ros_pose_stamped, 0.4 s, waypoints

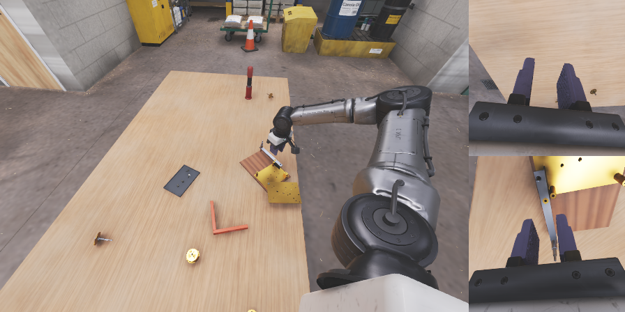R 260 -652 109, 0 0 -100, 49 87 0, 26. L 451 251 281, 0 0 -100, 3 -100 0, 32. Base. Head -65 50. Camera 193 -70 720, 28 -58 -76, -90 -43 0
right_pose: {position: {x: 0.2597, y: -0.6518, z: 0.1090}, orientation: {x: 0.254, y: 0.967, z: 0.000, w: 0.002}}
right_gripper: {position: 0.0258}
left_pose: {position: {x: 0.4508, y: 0.2515, z: 0.2806}, orientation: {x: -1.000, y: -0.016, z: 0.000, w: 0.002}}
left_gripper: {position: 0.0321}
base: {forward: 0.0000, left: 0.0000, turn_left: 0.000}
head: {pan: -1.126, tilt: 0.871}

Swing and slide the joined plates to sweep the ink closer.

right_pose: {position: {x: 0.2832, y: -0.6655, z: 0.0740}, orientation: {x: 0.254, y: 0.967, z: -0.001, w: 0.002}}
left_pose: {position: {x: 0.4508, y: 0.2515, z: 0.2807}, orientation: {x: -1.000, y: -0.016, z: 0.000, w: 0.001}}
